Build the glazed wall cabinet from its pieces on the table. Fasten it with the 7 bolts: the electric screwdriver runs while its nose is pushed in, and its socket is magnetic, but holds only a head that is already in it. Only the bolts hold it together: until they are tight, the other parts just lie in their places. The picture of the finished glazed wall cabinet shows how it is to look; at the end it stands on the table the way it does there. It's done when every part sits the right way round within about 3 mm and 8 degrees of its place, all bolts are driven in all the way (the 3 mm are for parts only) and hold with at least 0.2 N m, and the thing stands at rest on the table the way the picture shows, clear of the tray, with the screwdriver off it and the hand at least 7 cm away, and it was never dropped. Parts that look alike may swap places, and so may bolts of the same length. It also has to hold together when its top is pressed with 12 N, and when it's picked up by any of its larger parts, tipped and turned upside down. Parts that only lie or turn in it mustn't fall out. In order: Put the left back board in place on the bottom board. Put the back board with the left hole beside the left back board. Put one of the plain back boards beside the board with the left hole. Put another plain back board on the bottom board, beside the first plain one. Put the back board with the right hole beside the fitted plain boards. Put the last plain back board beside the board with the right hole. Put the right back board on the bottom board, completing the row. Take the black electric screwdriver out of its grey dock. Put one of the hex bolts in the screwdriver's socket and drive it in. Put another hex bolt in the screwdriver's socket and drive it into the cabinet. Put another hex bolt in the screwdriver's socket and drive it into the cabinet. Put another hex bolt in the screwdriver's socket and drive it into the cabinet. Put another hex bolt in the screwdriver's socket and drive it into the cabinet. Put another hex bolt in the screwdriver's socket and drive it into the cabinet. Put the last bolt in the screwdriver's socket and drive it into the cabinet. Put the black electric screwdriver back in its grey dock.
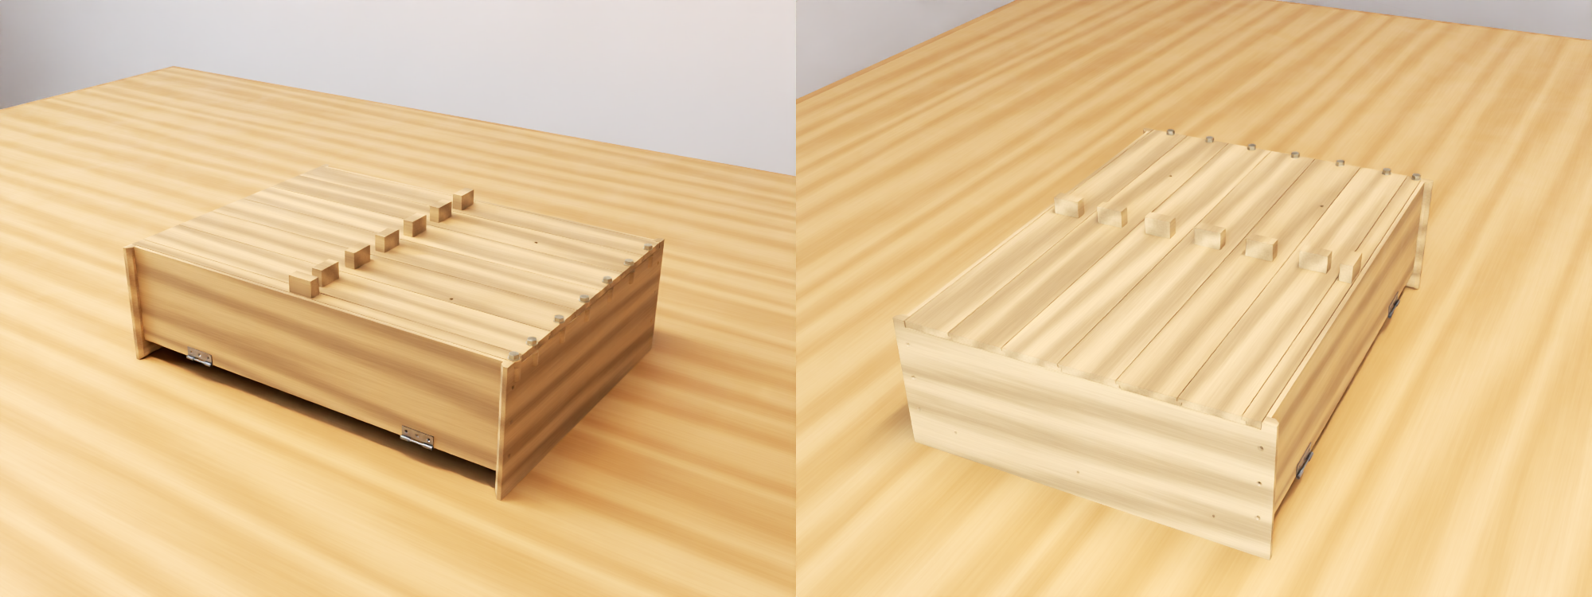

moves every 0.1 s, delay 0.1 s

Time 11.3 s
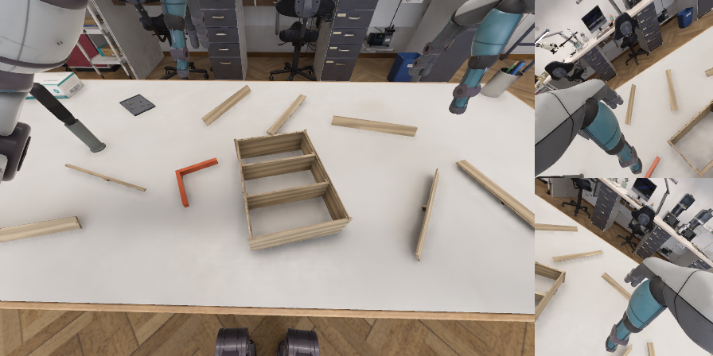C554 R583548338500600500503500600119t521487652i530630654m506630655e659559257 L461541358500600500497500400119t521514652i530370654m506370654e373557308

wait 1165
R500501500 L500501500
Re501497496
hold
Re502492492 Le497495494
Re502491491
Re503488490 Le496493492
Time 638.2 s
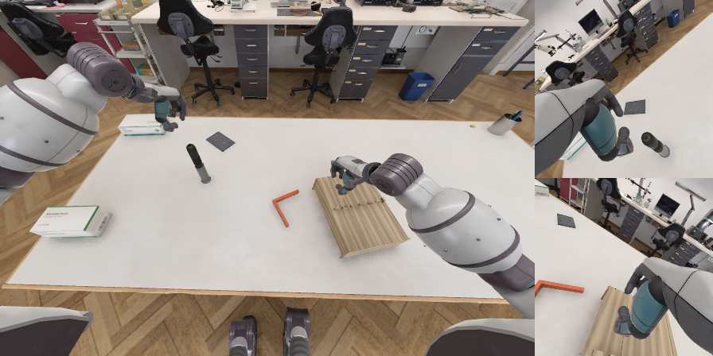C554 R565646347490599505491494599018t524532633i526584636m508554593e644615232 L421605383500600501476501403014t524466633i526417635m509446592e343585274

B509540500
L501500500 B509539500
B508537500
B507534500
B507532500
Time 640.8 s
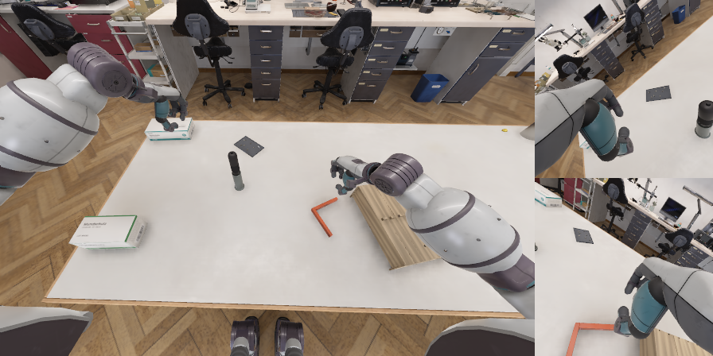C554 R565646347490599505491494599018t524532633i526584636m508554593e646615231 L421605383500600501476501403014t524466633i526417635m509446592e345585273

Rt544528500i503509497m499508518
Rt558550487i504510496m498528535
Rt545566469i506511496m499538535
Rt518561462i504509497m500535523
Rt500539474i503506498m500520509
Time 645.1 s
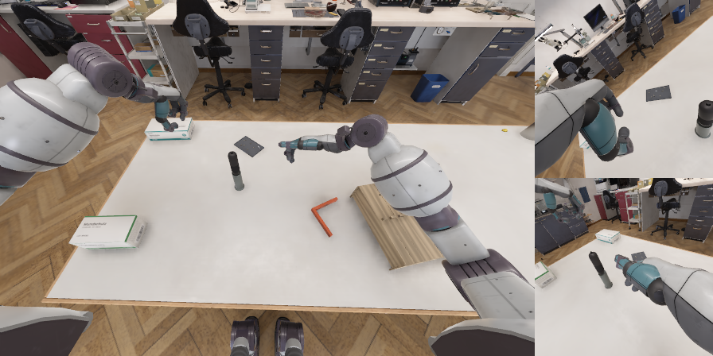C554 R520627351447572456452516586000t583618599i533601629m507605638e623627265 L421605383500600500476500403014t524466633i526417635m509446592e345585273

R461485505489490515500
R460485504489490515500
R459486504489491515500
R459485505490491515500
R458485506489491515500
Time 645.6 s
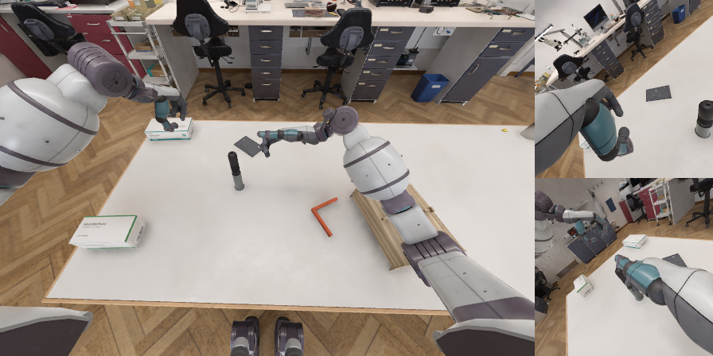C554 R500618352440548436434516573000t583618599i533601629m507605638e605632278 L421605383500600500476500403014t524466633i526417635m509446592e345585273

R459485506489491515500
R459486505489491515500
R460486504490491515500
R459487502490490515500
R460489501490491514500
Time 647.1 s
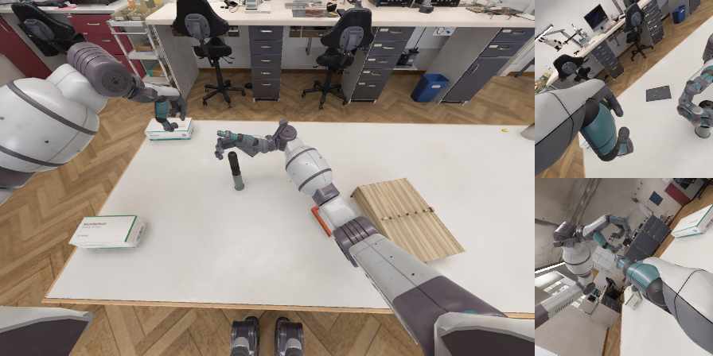C554 R466625355452500412412500548000t583618599i533601629m507605638e565639289 L421605383500600501476501403014t524466633i526417635m509446592e345585273

R503520498
R504515497
R506511498
R505508499
R504505499
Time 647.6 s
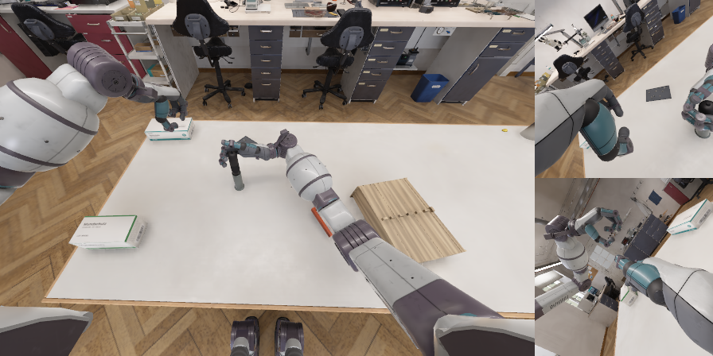C554 R468632354451500413413500549000t583618599i533601629m507605638e566640287 L421605383500600501476501403014t524466633i526417635m509446592e345585273

hold
R501501500
hold
hold
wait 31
Ri500489495m500488495
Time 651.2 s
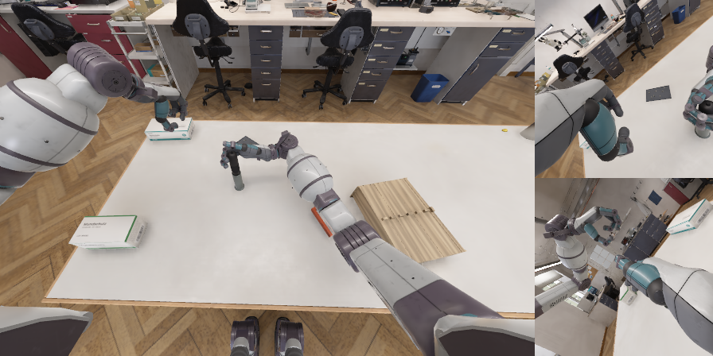C554 R469633354452500413413500548000t583618599i533601629m507605638e566640287 L421605383500600501476501403014t524466633i526417635m509446592e345585273

Ri499484492m500482491
Ri499484491m500483490
Ri500504503m500485489
R500500500m500487488
R499500500m500488487
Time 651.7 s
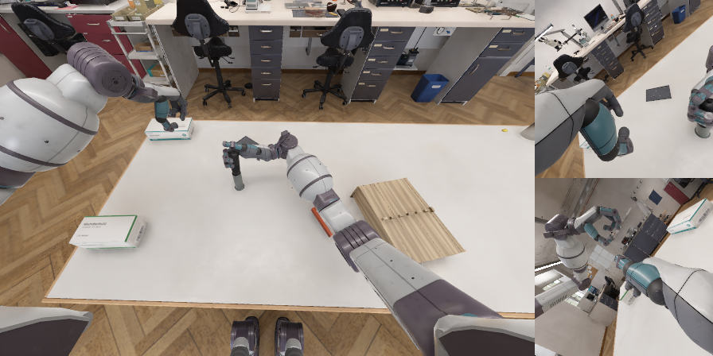C554 R469633354452500412412500548000t583618599i533592627m507580622e566640287 L421605383500600501476501403014t524466633i526417635m509446592e345585273

R497500500i500496497m500498498
R496500500t498501500m500498498
R496500500t496502499i500494496m500497497
R495501499t495502499i500494496
R495501500t495502499i500493496m500496495
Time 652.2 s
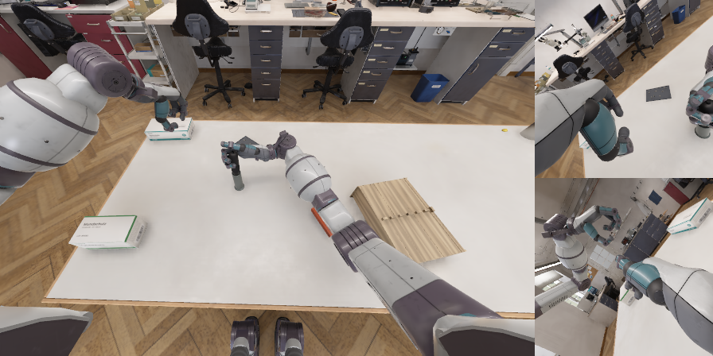C554 R467633353452500413413500548000t580619598i533587622m507574617e565641287 L421605383500600501476501403014t524466633i526417635m509446592e345585273

R496501499t494503499i500493495m500496495
R496500499t495503499i500495496e501499501
R496500499499500500500t495502499i500496497m500497496
R496500500i500496497m500497496
R496501499
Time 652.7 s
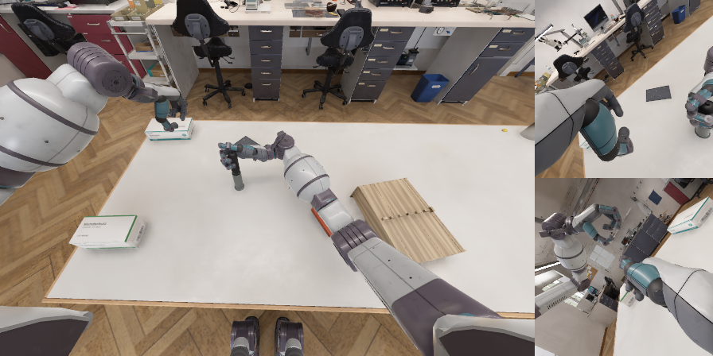C554 R465633353451500413413500549000t572623596i533578617m507568612e564640287 L421605383500600501476501403014t524466633i526417635m509446592e345585273

R496501499t499500500i499497497m500498496
Ri499497497m500498496
Ri499497497m500498496
R499500500i500497497m500498496
R498500500i500497497m500498496
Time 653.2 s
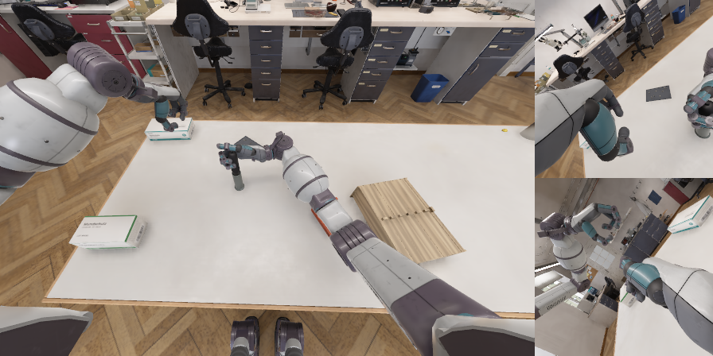C554 R464633353451500413413500549000t571623596i532574612m507564608e564641287 L421605383500600501476501403014t524466633i526417635m509446592e345585273

Ri500497497m500498496
R499500500i500497497m500498496
R499500500i500497497m500498496
R498500500i500497497m500498496
R498500500500500501500t501500500i500497497m500498496
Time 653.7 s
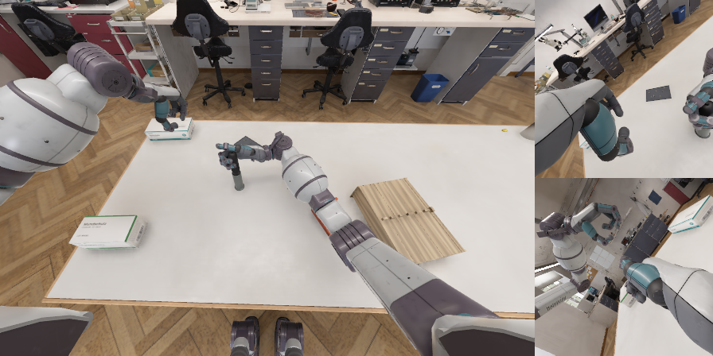C554 R463633353451500413413500549000t571623596i532570609m507561605e563641287 L421605383500600501476501403014t524466633i526417635m509446592e345585273

Rt504499501i500497497m500498496
R499500499499500501500t508497501i500498497m500498496
R499499500t510496502i500498497m500498496
R498500500t508496501i501498497m500499496
Ri500498497m500499496
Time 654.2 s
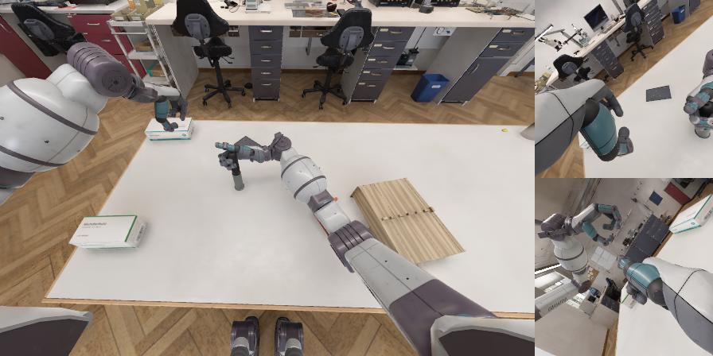C554 R462633353451498413413499549000t582619598i532567607m507557602e562641287 L421605383500600501476501403014t524466633i526417635m509446592e345585273

R498499499499500501500i500498497m500499496
Ri500498497m500499496
R498499500499500502500i500498497m500499496
R498498500498500503500i500498496m500499496
R498498499498500504500i500498496m500499496
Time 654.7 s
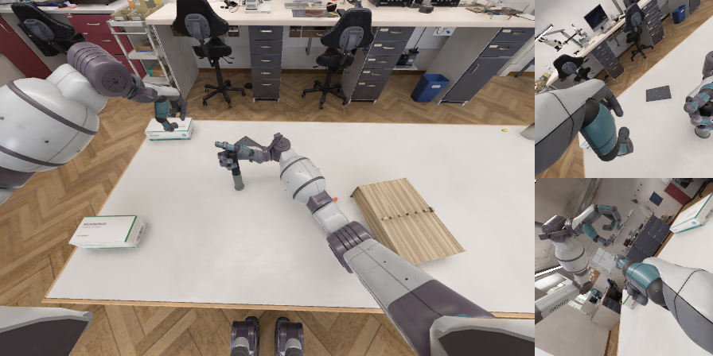C554 R461633352451495413413498549000t584618598i532564604m507554598e561642286 L421605383500600501476501403014t524466633i526417635m509446592e345585273

R498498499498499503500m500499496
R498498499498499503500i500498496m500499496
R498498499498500503500m500499496
R498498499498500503500i500498496m500499496
R498498499498500503500m500499496
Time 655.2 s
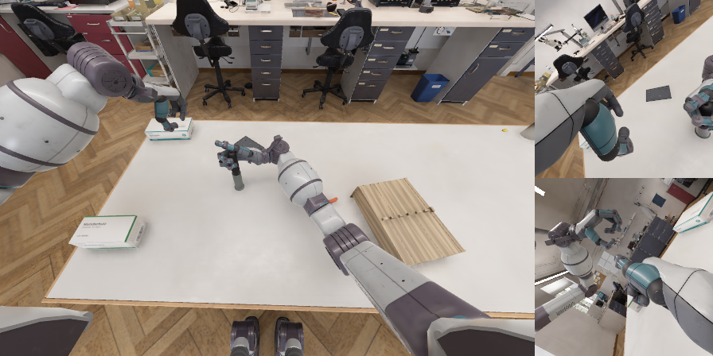C554 R460632352452488413413495549000t584617598i532561602m507550594e558643285 L421605383500600501476501403014t524466633i526417635m509446592e345585273

R498498499498500504500i500498496m500499496
R498498499498500504500m500500496
R498498499498499503500m500500496
R498497499498499503500i500498496m500500496
R499497499498500504500m500500496
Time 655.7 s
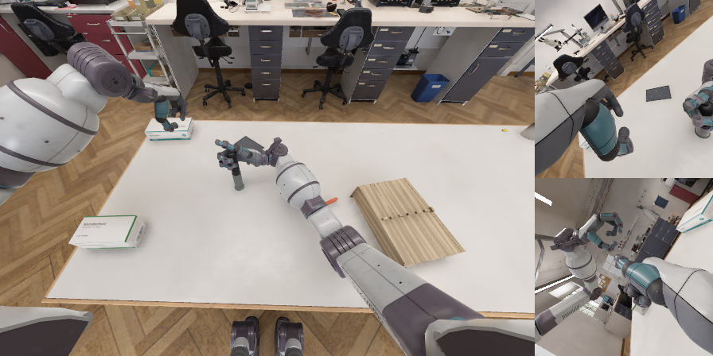C554 R460630352453482414413493549000t585617598i531558601m507547590e556644284 L421605383500600501476501403014t524466633i526417635m509446592e345585273

R499497499498500505500m500500496
R499497499498500505500i500499496m500500496
R498497499499499505500i500499496m500500496
R498497499499499506500i500499496m500500496
R498497498498499506500i500499496m500500496
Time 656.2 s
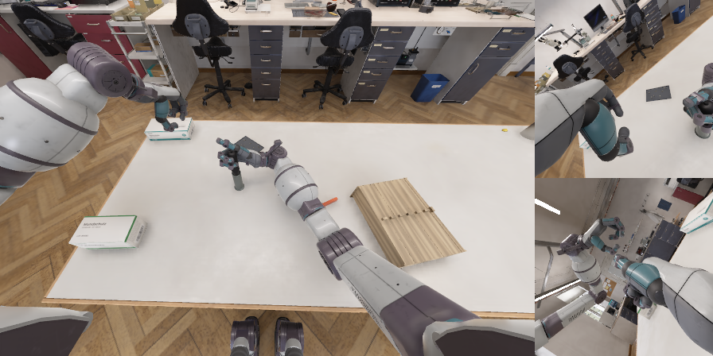C554 R460629352454476415414488550000t586616598i531557599m507545587e553644282 L421605383500600501476501403014t524466633i526417635m509446592e345585273

R498497498498499506500i500499496m500500495
R498497498499499505500i500499496
Rm500500495
R497498497i500499496
Rm500501495
